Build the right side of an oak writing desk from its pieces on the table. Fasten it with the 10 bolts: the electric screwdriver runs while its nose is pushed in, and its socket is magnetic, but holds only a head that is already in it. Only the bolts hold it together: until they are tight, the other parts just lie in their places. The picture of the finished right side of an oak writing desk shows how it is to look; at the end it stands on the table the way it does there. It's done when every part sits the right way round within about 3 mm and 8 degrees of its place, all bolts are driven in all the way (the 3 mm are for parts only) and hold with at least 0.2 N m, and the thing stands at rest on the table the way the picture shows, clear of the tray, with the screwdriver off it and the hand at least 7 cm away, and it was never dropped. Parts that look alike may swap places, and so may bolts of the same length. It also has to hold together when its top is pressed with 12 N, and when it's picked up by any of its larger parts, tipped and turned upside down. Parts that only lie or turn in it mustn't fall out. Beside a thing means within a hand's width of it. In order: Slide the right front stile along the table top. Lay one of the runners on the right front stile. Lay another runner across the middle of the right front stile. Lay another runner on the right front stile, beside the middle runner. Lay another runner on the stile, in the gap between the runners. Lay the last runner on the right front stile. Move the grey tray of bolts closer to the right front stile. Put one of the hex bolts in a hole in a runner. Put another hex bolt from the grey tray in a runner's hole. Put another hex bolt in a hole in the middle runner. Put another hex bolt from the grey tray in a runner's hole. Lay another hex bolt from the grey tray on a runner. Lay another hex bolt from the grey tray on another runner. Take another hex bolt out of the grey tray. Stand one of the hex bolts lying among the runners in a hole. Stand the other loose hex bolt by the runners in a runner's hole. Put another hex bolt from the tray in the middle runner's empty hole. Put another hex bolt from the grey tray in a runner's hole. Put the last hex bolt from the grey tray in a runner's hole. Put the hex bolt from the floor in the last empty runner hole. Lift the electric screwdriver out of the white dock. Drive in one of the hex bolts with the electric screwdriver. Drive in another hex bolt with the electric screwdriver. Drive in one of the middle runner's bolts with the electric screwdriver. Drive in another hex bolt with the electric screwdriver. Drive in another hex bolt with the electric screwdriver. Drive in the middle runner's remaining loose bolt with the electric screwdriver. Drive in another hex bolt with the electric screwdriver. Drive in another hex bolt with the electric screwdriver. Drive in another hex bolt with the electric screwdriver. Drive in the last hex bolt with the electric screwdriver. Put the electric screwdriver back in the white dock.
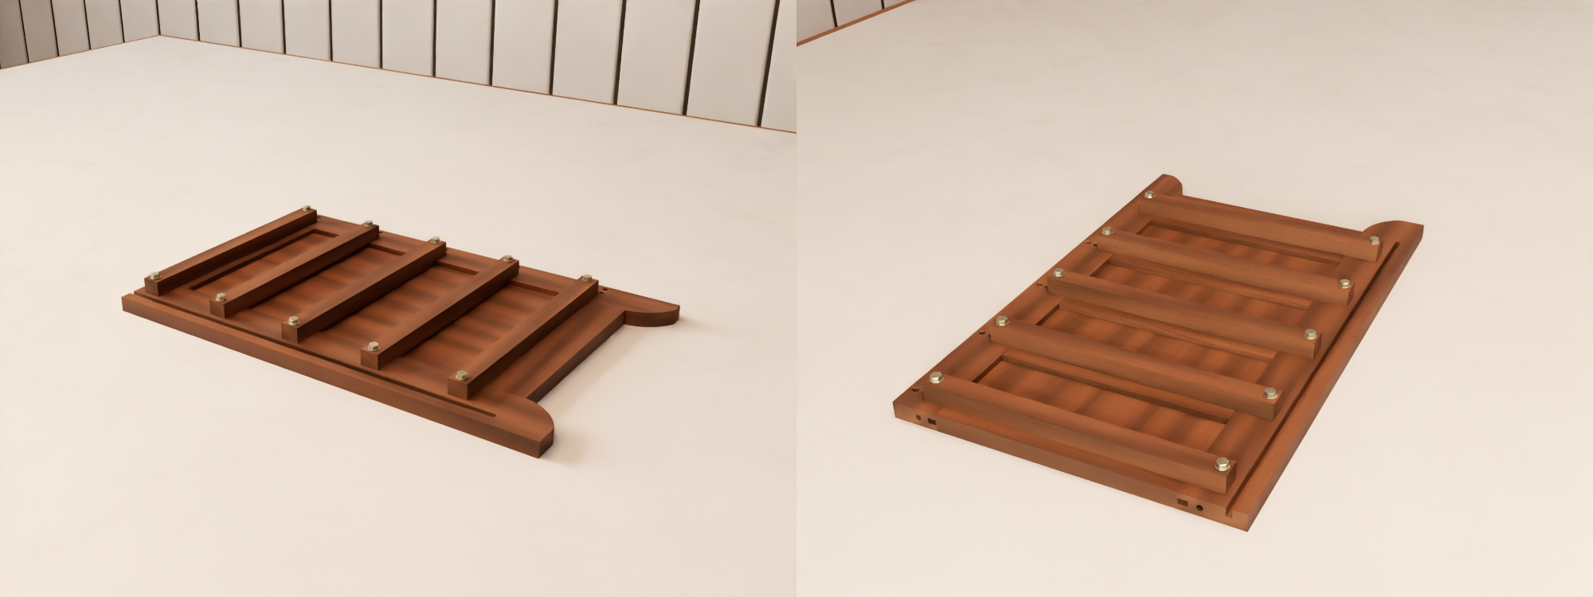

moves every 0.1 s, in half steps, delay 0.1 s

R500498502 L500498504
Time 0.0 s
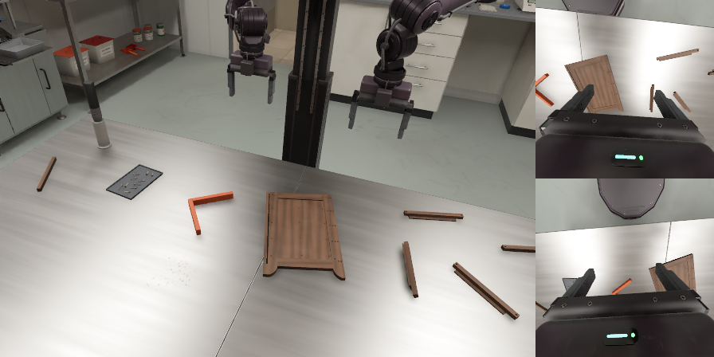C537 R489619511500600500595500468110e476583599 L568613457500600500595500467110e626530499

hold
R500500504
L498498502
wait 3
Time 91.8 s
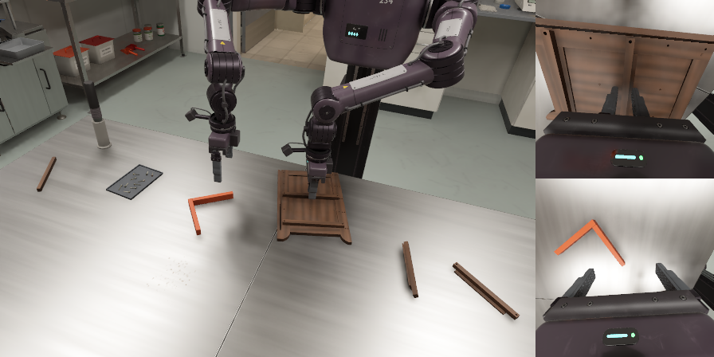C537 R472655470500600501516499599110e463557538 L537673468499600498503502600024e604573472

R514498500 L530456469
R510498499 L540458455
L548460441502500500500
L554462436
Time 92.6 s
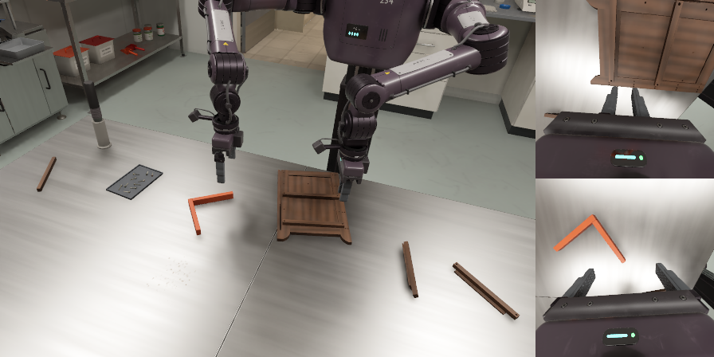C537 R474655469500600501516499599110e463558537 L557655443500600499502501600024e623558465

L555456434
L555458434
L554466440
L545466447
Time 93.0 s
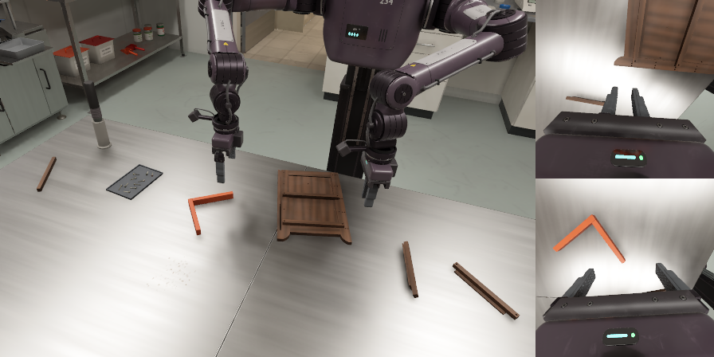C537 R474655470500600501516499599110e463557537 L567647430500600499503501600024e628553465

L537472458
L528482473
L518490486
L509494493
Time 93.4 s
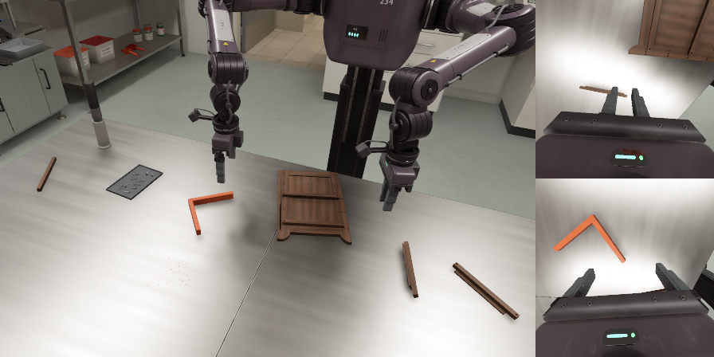C537 R474655469500600501516499599110e463557537 L574642422500600499503501600024e631550465

hold
hold
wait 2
R502502502 L502504502
R502516502e505518491 L502516502
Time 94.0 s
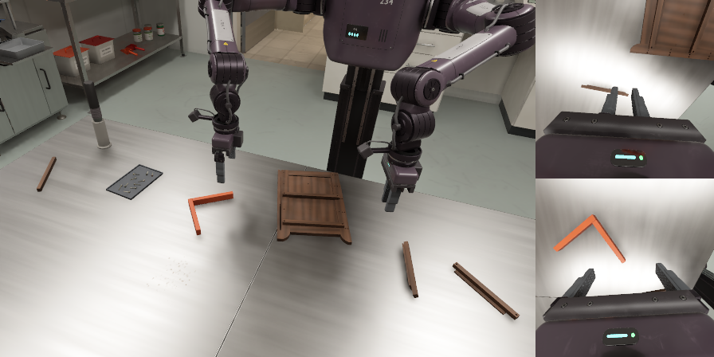C537 R474655469500600501516499599110e463557537 L574642421500600499503501600024e631550465

R502532502e505536493 L504532502e490536501
R502546502e505550493 L502546502e492554501
R502550502e505556495 L501552504e492558501
R502548502e505554495 L502548502e492554501
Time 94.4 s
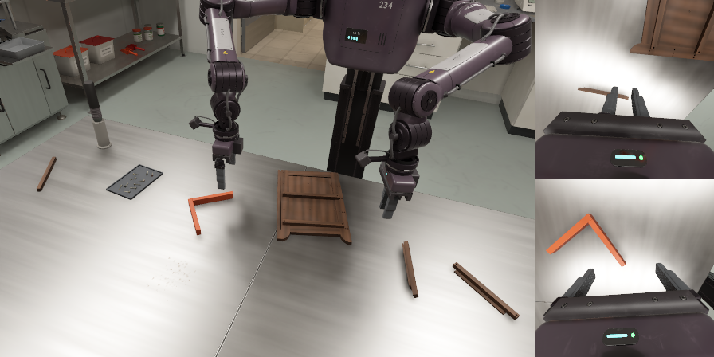C537 R474662470500600501516499599110e463564537 L574649421500600499502501600024e630556465

R502542502e505548493 L504542502e492550501
R502528502 L504530502
R504512502 L501514504
hold
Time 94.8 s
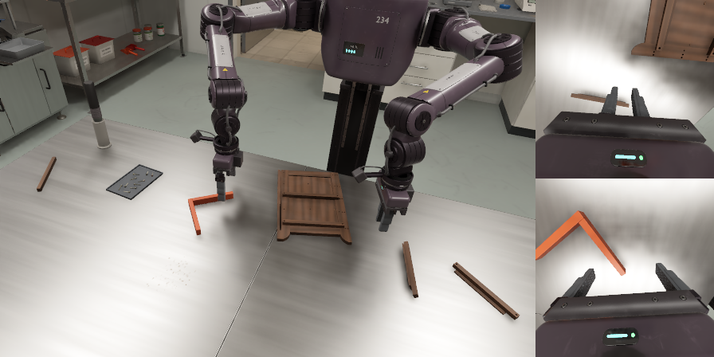C537 R474671470500600501516499599110e463573537 L574658421500600499503501600024e631566465

R502500502
hold
hold
hold
hold
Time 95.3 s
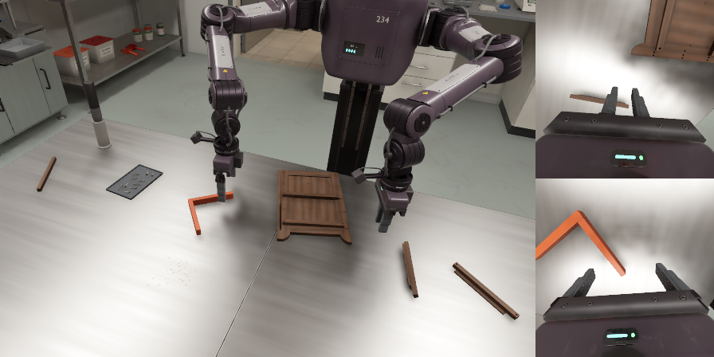C537 R474672470500600501516499599110e463573537 L574659421500600499503501600024e630566465

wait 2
L504498500500498500526
L506500497500490500500
L509500493500480500500
L516502488500466500500
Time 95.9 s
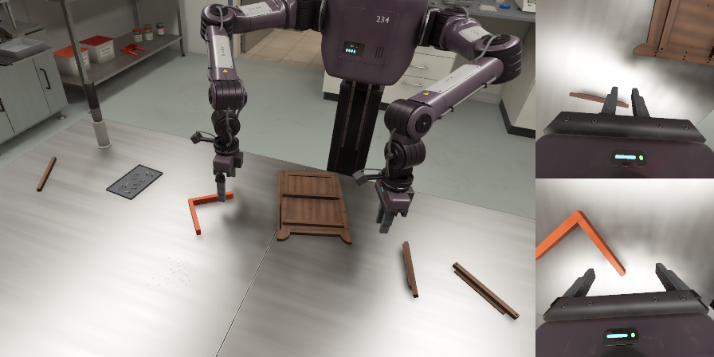C537 R474672470500600501516499599110e463573537 L575659420500600499497501600024e630566465

L524504483500452500500
L531506478500436500500e494506499
L533508474500426500500
L534508470500422500500
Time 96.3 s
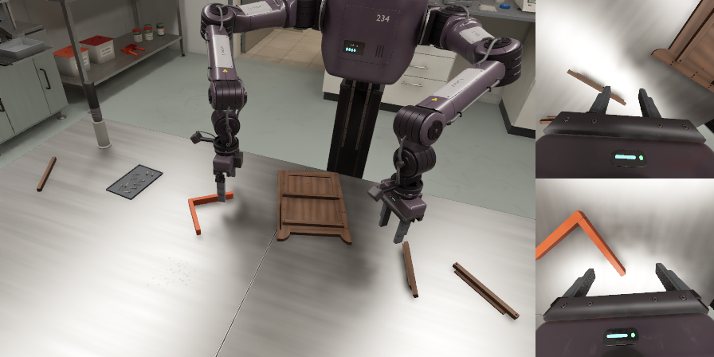C537 R474671469500600501516499599110e463573537 L580660416501600500457500590050e631567465

L536510472500420500500e492516501
L536506470498420500500
L534504472498424500500
L529504477500436500500
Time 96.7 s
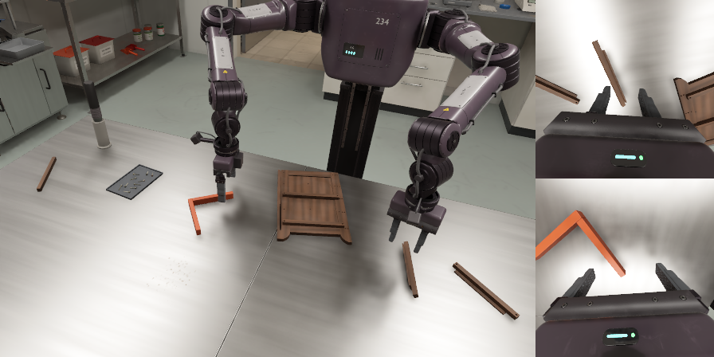C537 R474672470500600501516499599110e463574537 L587662408501600500413501549050e631570465

L524506485500450500500
L515502490498466500500
L508500497500482500500
L504500500500492500500
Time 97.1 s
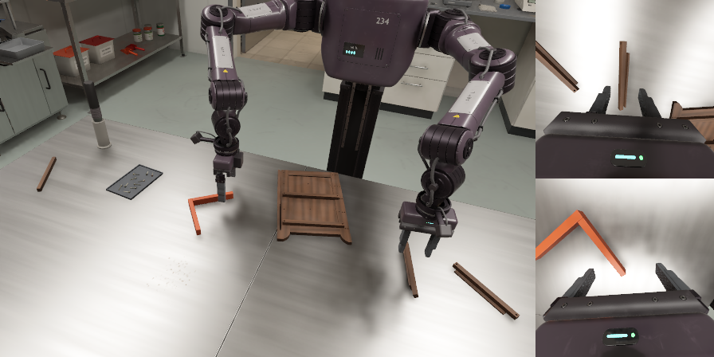C537 R474672470500600501516499599110e463574537 L591663405501600500402501517050e630573465

hold
hold
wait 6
L503498504
hold
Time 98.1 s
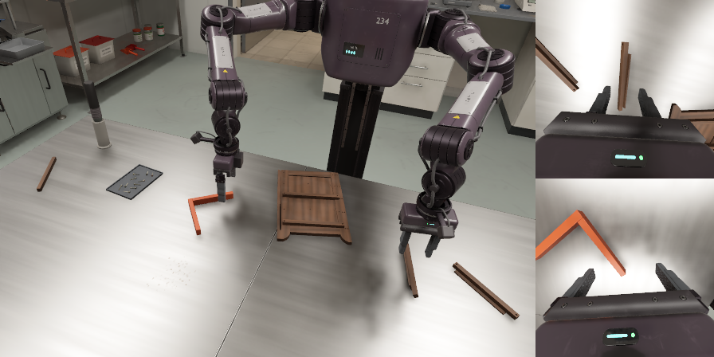C537 R474672470500600501516499599110e463574537 L591663404501600500401501516050e629574465

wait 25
L501500504500500500488
L503506508
L504514517
L507526525500500502500
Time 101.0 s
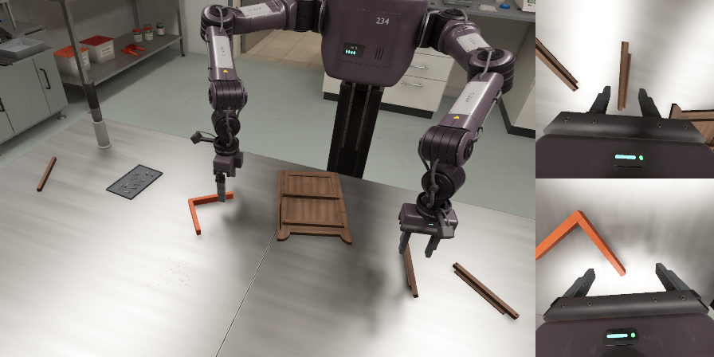C537 R474672470500600501516499599110e463574537 L591664405501600500401501516050e630574465

L510538530
L512542530
L511540526
L508534519
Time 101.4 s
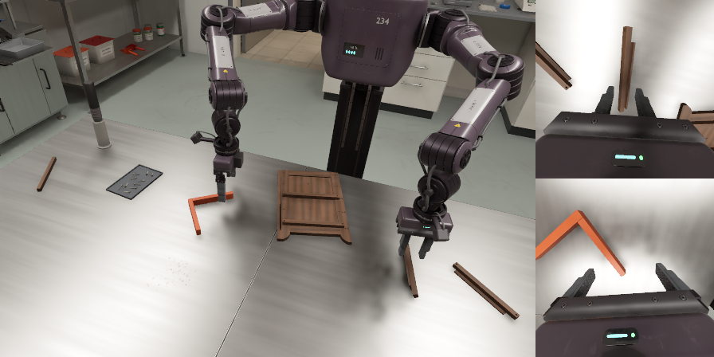C537 R474671470500600501516499599110e463574537 L593672410500600500401500516038e636577465

L503524510
L501516504
L500510502
hold
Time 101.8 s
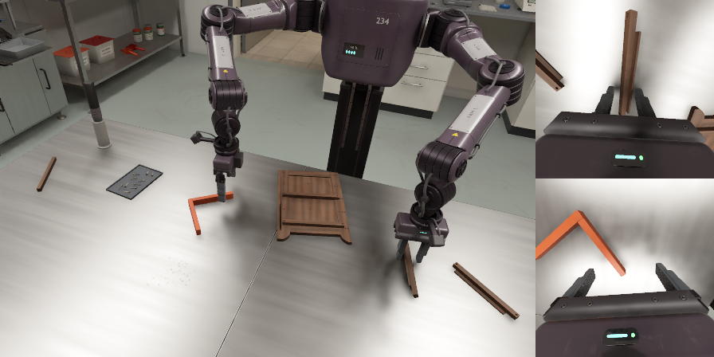C537 R474672470500600501516499599110e463574537 L594678412500600500401500516038e638580465

hold
L501498504500500502462
hold
L502498502500500500500
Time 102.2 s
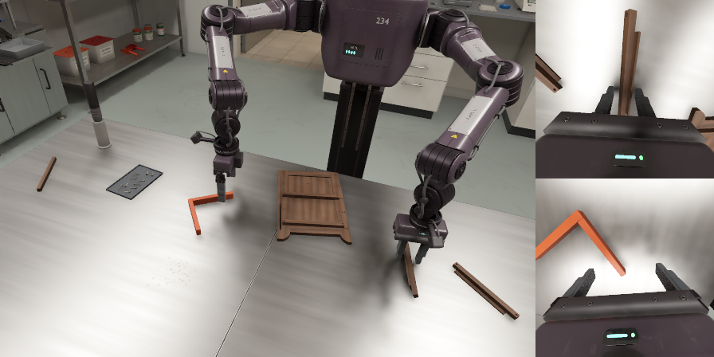C537 R474672470500600501516499599110e463574537 L593679412500600500401500516038e638581465

L502498502
hold
hold
hold
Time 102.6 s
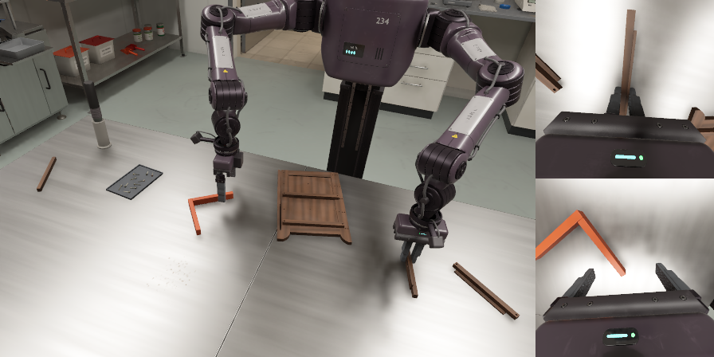C537 R474672470500600501516499599110e463574537 L593679412500600500401500516013e638581465

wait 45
L502496502
L502492502
L500486504500502500500
L495476509498508502500
L488468517498516504500
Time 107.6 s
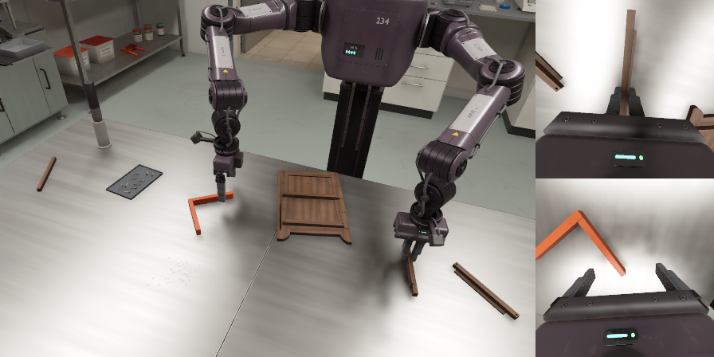C537 R474672470500600501516499599110e463574537 L593677412500600500401500517013e638580465

L476464531497532510500
R504496502500498500460 L460464543494548513500
R507494505500492498460 L447468556490564517500
R515490506501484494460 L438474565488576519500
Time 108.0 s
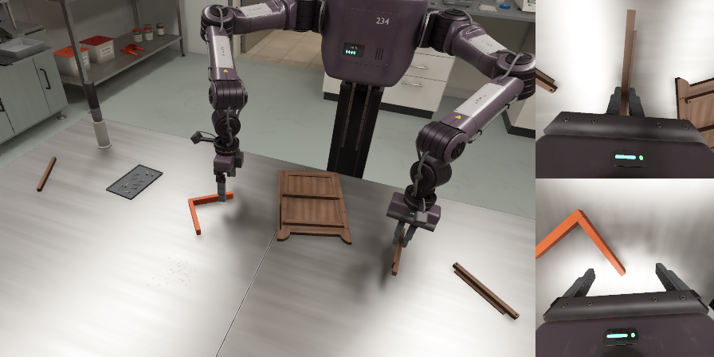C537 R474671470500600501514499599110e463574537 L586669419492600497411494545013e645575466

R527482511499470488500 L431476570484580518500
R538474517498456482460 L429478572479580520500
R550466520497444475460 L428478574475580519500e516486504
R558460523494434471462e495484509 L432476574473580519500
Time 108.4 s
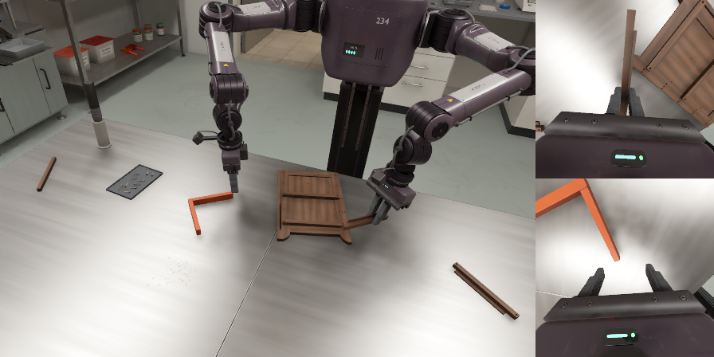C537 R481667472511599502488500599070e462572539 L570664435475596493455494589013e652573467

R561458526490428469500 L432474574470580516500e504490500
R561456526486426466500 L433474572466578518500
R563462528484428466500 L434478574462576517500
R562456524478430465500 L433470570458574515500
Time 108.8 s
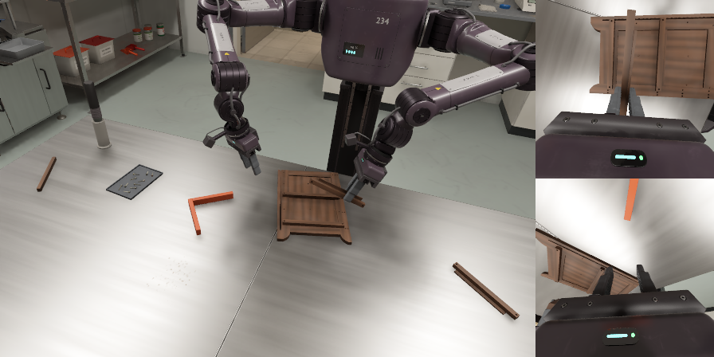C537 R494658477533594506439516578036e460569543 L555659451458590491513516598013e654570467

R559456526472432464500 L431472572454574514500
R559456527470434464500 L430474574452572514500
R559458526468436464500 L432474574450568514500e463488491
R556458523466442464500 L437474571448564512500
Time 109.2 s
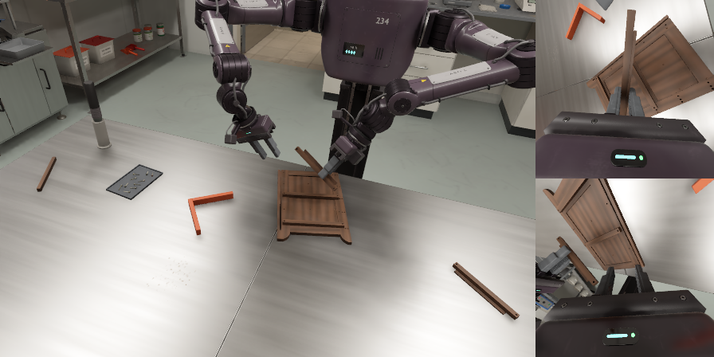C537 R507649483554584510419548532036e458568547 L539653467442581488557550565013e650568466

R548464520470452468500 L446480560454554510500
R540474519475462475500 L456484549463542509500
R529478512482476482500 L470484533473530507500
R517486506489486491500 L485490520483518504500
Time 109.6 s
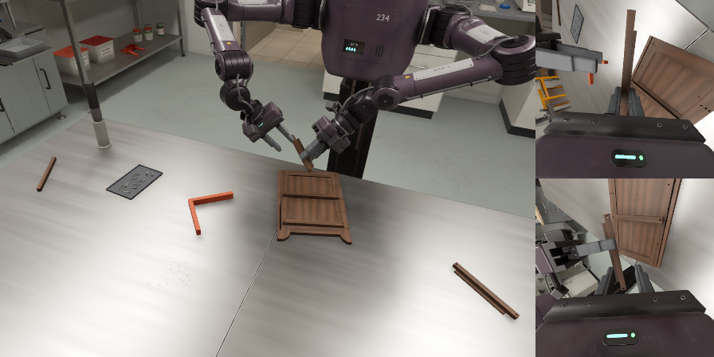C537 R517642486567573513428569493036e457566549 L528649479432572487569569521013e641566465

R508494503495494495500 L497494510492508503500
L501498504
hold
hold
hold
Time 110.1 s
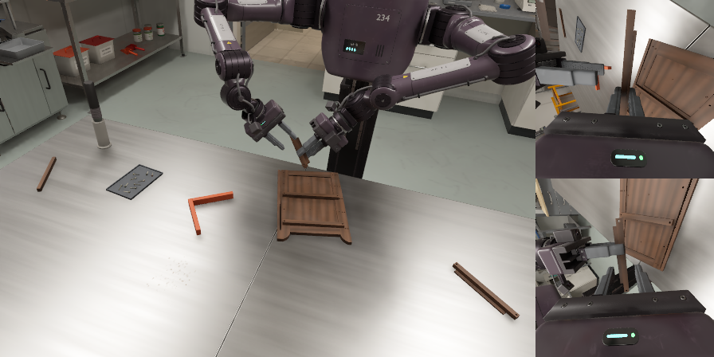C537 R518641487569571514430571488036e457566550 L526649480430570487569571513013e639566465

hold
R504498502
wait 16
R506502501
R512506501
R522514505
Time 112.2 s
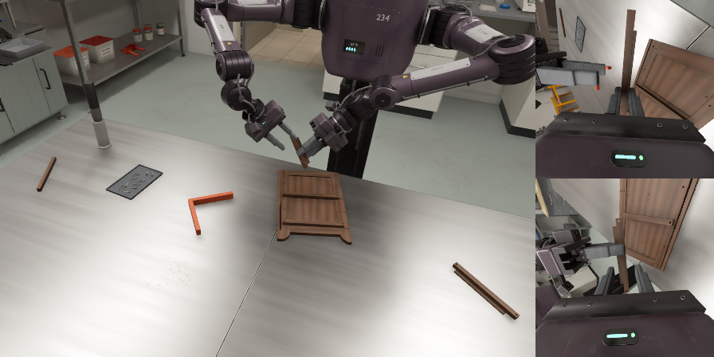C537 R519641487569571514430571488036e457566550 L526649480430570487569571513013e639566465

R530522506500500498500
R530522506
R526520505
R520514502498500500500
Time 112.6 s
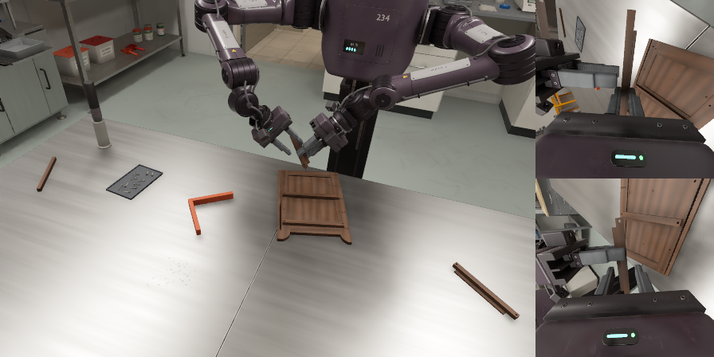C537 R524646488570570514431571488036e457569549 L526649480430570487569571513013e639566465

R512508501
R506502503
hold
hold
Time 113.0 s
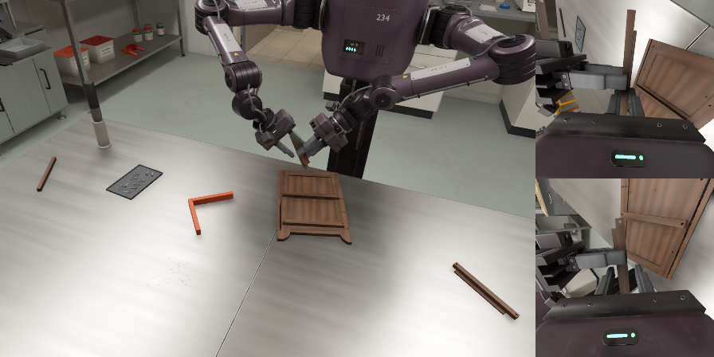C537 R526648488570570513431571487036e458570548 L526649480430570487569571513013e639566465

R502498502500500500464
hold
hold
hold
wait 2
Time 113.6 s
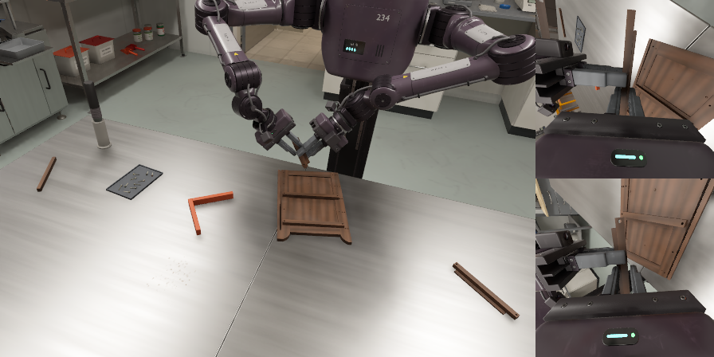C537 R526648488570570514431571487012e458570548 L526649480430570487569571513013e639566465

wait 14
L502498502500500500531
hold
hold
hold
hold
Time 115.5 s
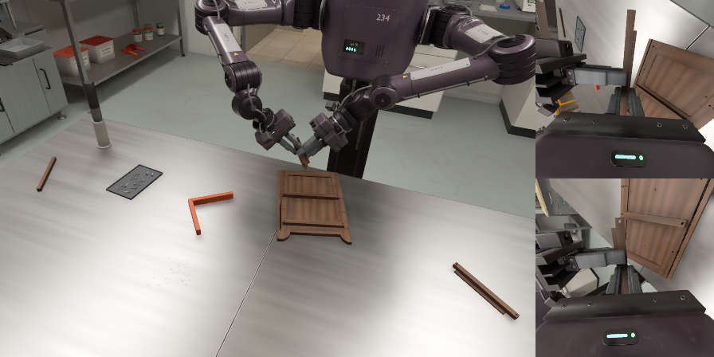C537 R526648488570570514431571487011e458570548 L526649480430570487569571513020e639566465

hold
L502498500
hold
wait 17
R504500500 L506494503
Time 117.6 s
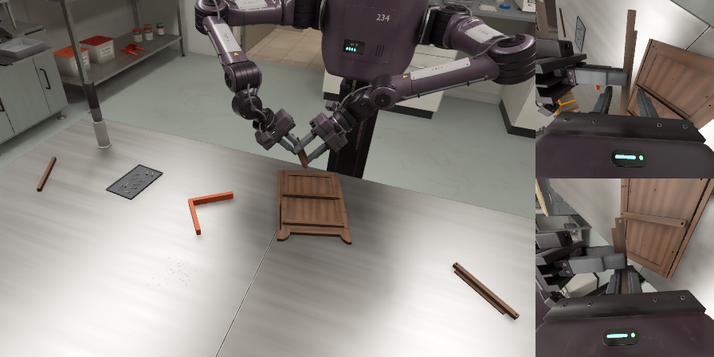C537 R526648488570570514431571487011e458570548 L526648480430570487569571513044e639566465

R504500500500498502500 L510488503
R504504500493492505500 L520480504
R506508499485486508500 L530474506
R512514499476474515500 L539474497504494497500
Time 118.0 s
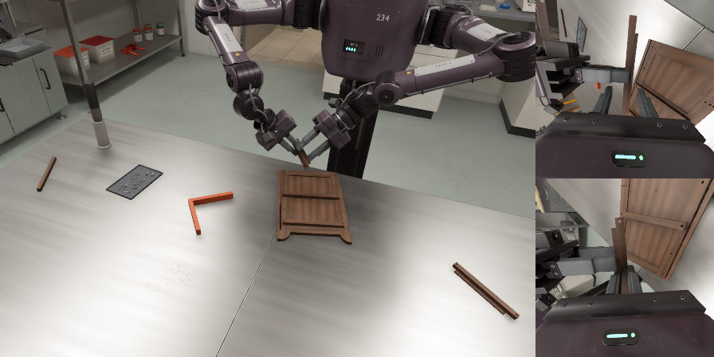C537 R526649488568572514430569482011e458570547 L529645481430570487569571513044e642564465

R516522498467462522500 L548478486511488491500
R519530496460450529500 L554490470520482486500
R521532495456440533500 L556502455525474481500
R521532495457434535500 L558514441529466475500
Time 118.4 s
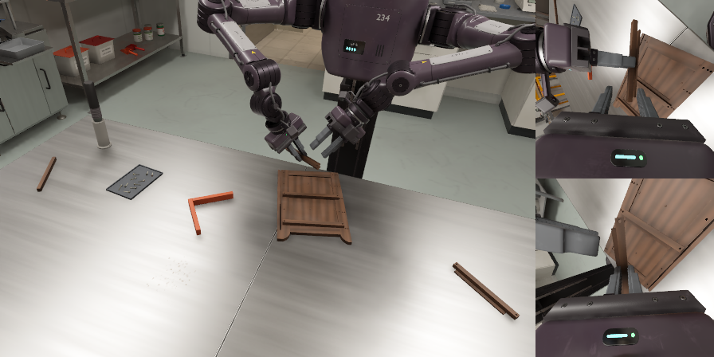C537 R530656487545588511435542437011e462566539 L541642474439579488573561532044e651559467

R521530493463432536500e546468437 L557522434531460474500
R519530492469432536500 L557524431530458471500e488488499
R517530494475434537500 L559526429528456469500
R515532494480442532500 L559526429524454471500
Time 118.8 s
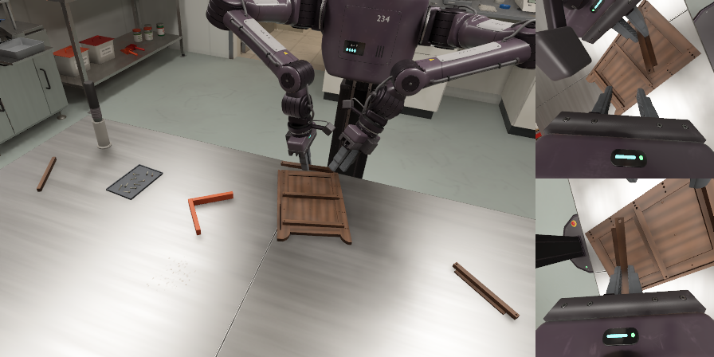C537 R533661485519598506466512407011e470560528 L552647461458590491569538562044e652557468

R512538498487452527500 L561530431522454468500
R510532499492468517500 L559522431518454468500
R504530500497484510500 L557520434514454469500
R500522502500492504500 L549516444511458473500
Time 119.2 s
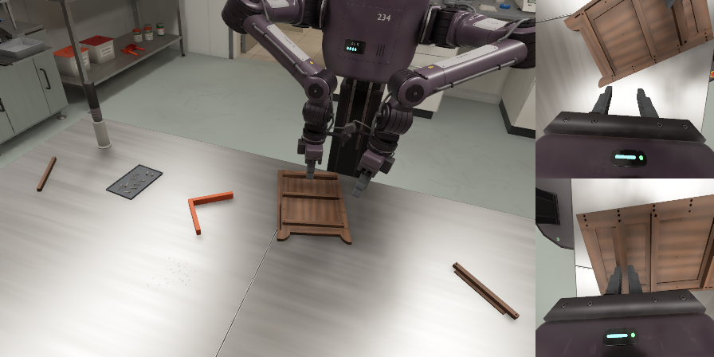C537 R536669483500600500496500400011e483558517 L565653445483598496547512588044e645557466

R500512504 L540512455507466477500
R500504502 L530508469504476482500
L518506482503486490500
L511502491501492494500
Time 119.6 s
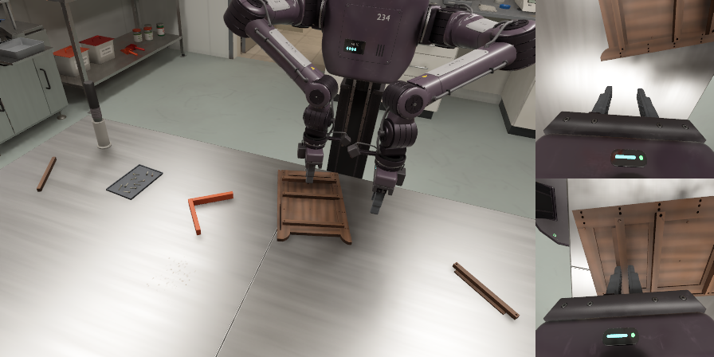C537 R536672483499600500498500400011e484560515 L573656436498600500526500597044e637558465

L504500499
hold
hold
hold
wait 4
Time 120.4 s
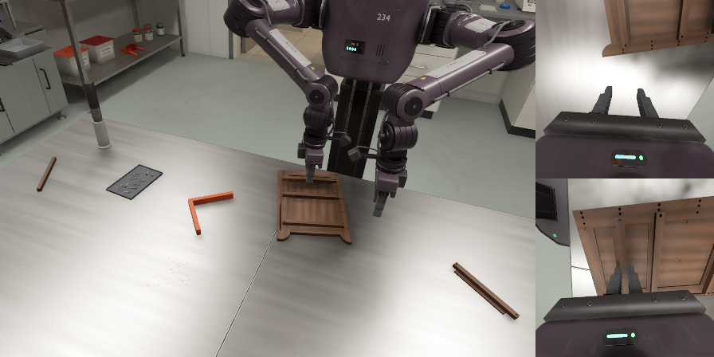C537 R536672483499600500498500400011e484560515 L574656435500600500524500597044e636558465

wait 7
R500502502
R502504502498500500500
R502508502
R504512502
R504512500498500498500
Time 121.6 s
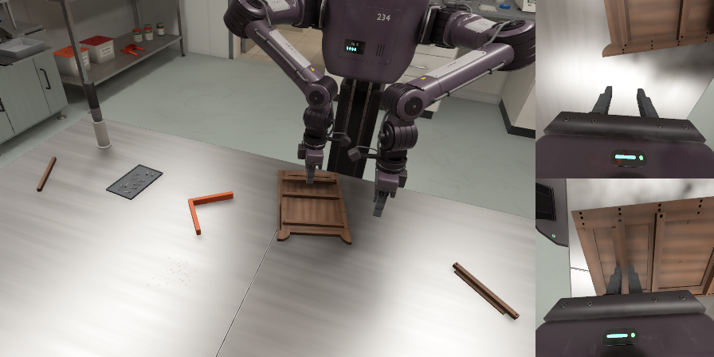C537 R536673484499600500498500400011e484561515 L574656435500600500524500597044e636558465

R502508500
R500506502
R500508504
R500508504
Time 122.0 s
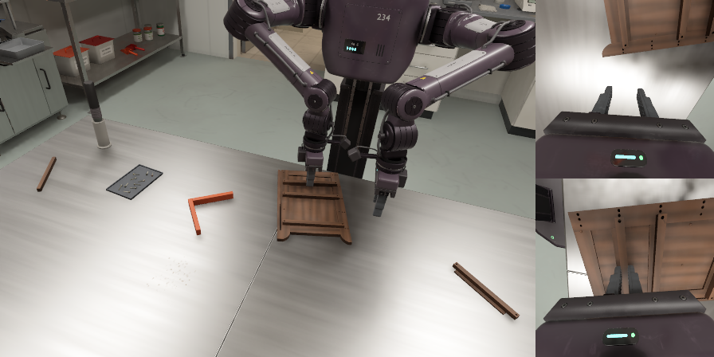C537 R536675483501600499498499400011e484562515 L574656435500600500524500597044e636558465

hold
R500508502
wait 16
R500504502
R500502504
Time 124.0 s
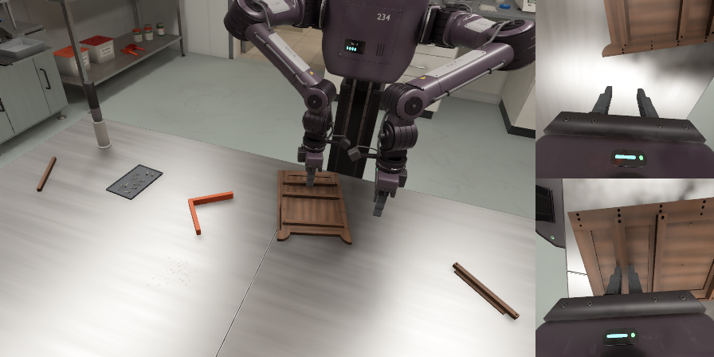C537 R536675483501600499498499400011e484563515 L574656435500600500524500597044e636558465

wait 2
R498502504
hold
R497502506
R495504505
hold
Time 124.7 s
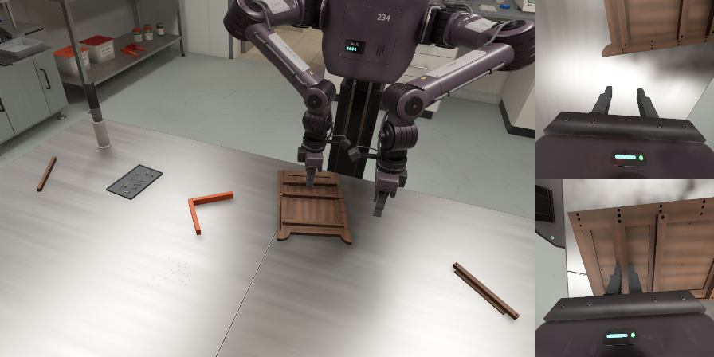C537 R536675483501600499498499400011e484563515 L574656435500600500524500597044e636558465

hold
R500502504
hold
hold
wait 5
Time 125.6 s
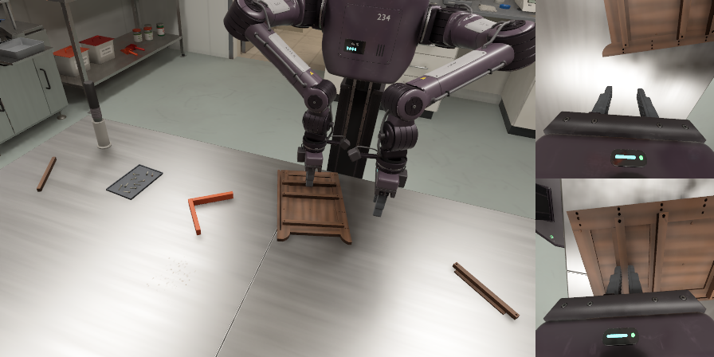C537 R536676483500600499498499400011e484563515 L574656435500600500524500597044e636558465

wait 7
R500502504500500500514
R500502504500500500513
hold
hold
hold
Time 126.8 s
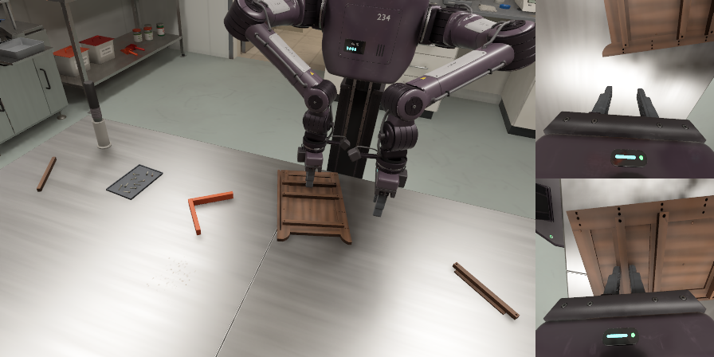C537 R536676484500600499498499400023e484563515 L574656435500600500524500597044e636558465

hold
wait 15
R500498502
R500494502
R500490502
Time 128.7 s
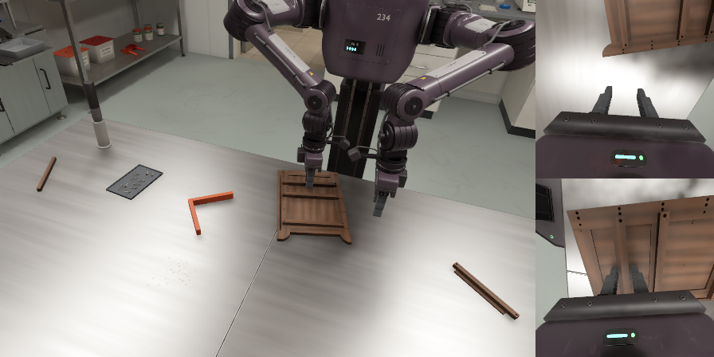C537 R536676484500600499498499400024e484563515 L574656435500600500524500597044e636558465

R500484502
R502476502
R502472502
R502474502
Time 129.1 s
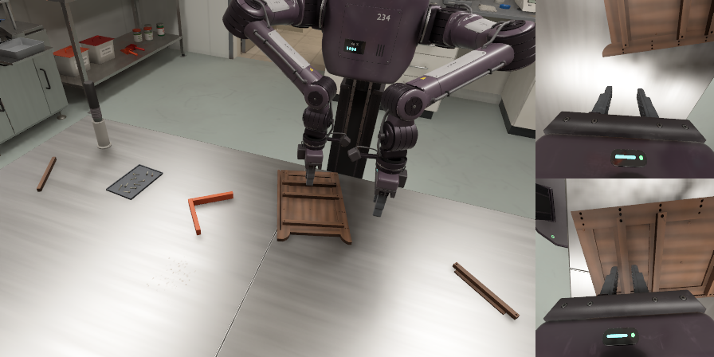C537 R536673484500600499498499400024e484561516 L574656435500600500524500597044e636558465

R502480502
R500486502
R500492502
R500496502
